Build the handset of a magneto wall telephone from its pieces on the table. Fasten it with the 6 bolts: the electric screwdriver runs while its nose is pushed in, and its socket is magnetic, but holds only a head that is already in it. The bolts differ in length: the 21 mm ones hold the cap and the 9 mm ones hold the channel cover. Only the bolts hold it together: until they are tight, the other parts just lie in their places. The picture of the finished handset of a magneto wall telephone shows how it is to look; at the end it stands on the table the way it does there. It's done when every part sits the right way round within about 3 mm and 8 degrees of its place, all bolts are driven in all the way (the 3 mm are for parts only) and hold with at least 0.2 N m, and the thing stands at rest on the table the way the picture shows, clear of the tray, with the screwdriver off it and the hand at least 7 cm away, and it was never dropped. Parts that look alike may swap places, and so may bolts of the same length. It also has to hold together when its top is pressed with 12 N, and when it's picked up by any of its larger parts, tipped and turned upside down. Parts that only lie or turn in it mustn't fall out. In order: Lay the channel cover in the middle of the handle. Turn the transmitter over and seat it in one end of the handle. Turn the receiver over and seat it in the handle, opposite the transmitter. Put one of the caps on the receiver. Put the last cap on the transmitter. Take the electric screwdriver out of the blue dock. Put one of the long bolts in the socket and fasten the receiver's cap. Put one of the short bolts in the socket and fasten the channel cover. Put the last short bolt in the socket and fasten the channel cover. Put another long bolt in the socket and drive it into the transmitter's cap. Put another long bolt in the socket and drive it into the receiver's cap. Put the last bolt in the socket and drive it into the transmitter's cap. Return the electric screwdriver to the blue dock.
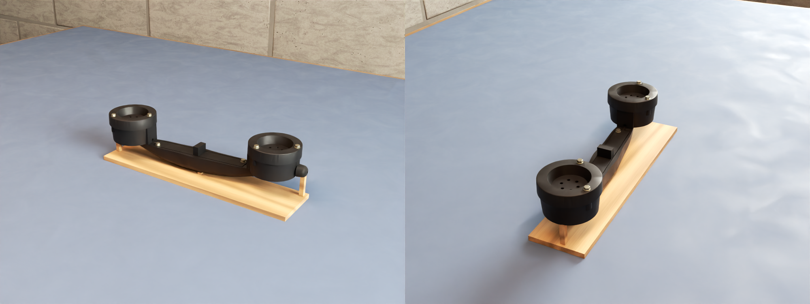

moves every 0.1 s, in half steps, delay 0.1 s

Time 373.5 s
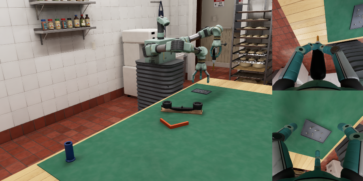C517 R631635749499600500429500571120t500432646i559534647m441534647e575555712 L684597818499600500463499407018t500505645i504496645m466479646e679546887

hold
hold
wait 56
R496502503500490500500t500506500i494497500m506497500
R497514507500468500500i498499500m502499500
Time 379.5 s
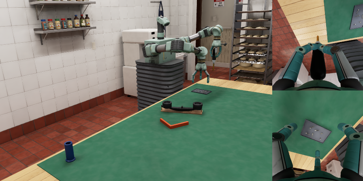C517 R631635749499600500429500571120t500432646i559534647m441534646e575555712 L684597817499600500463500407018t500505645i504496645m466479646e679546887

R498528512500444500500t500505501i494496501m507496501
R499538518500428500500t500508501i488493501m512493501
R499542520500422500500t500508501i487493501m513492501
R497540521502422500500t500513500i483491500m516491500
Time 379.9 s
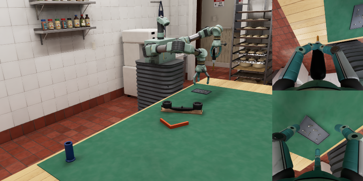C517 R632639751499600500411499546099t500440647i549528647m451528647e577557713 L684597817499600500463500407018t500505645i504496645m466479646e679546887

R495540519502422500500t500510499i489494499m511494499
R493540519502422498500t500513498i487492497m513492497
R495542519500418498500t500510498
R497544519500414498500t500515497i486492496m514492496
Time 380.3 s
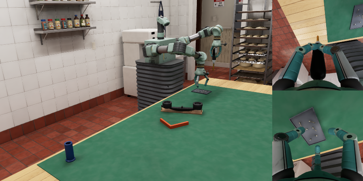C517 R631647754499600501400499502066t500455646i534520646m466519646e580560714 L684597817499600500463500407018t500505645i504496645m466479646e679546887

R496546517500414500500t500511498i491495496m509495497
R497546510500418500500t500511498i491495496m510495496
R497538507500432500500t500506498i494497496m506497496
R498522502500458500500t500504498
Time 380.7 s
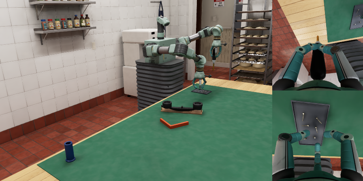C517 R631655757499600500411499455039t500469644i522513641m478513642e583563716 L684597817499600500463500407018t500505645i504496645m466479646e679546887

R498508500t500502498i498499498
Rt500505496i490494485m510494485
Rt500510489
Rt500510486i493496489m507496489
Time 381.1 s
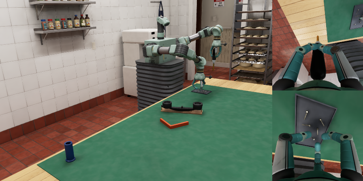C517 R631657757499600500418499443023t500474640i514509632m485508633e584565717 L684597817499600500463500407018t500505645i504496645m466479646e679546887

Ri499499498m501500498
Rt500501496i501501502m499501502
Rt500499501
Rt500506501i495497500m505497500
Rt500507500i494496499m506496499
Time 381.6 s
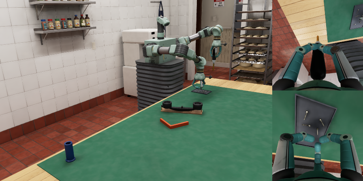C517 R631657757499600500418499443014t500482628i511507627m488507628e584565717 L684597817499600500463500407018t500505645i504496645m466479646e679546887

hold
Rt500504500i495497499m505497499
Rt500504499i495498498m505497498
Rt500497504i505504505m495503505
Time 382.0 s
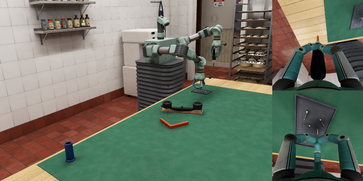C517 R631657757499600500417499444001t500489628i507503627m493504628e584565717 L684597817499600500463500407018t500505645i504496645m466479646e679546887

hold
Rm495504504
Ri503502502
R496498501
